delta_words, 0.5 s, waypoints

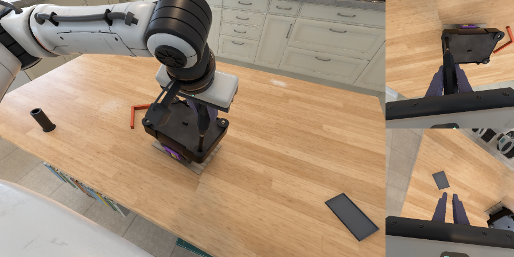R 403 285 104, 2 97 25, -100 0 8, 16. L 33 300 332, 18 87 46, -89 -5 45, 28. Base. Head 25 47. Camera 573, 0 73 68, 100 0 0

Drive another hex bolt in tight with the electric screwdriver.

R left 1 tipaway 0 L left 10 away 2 tipright 2 close 10 B500500500
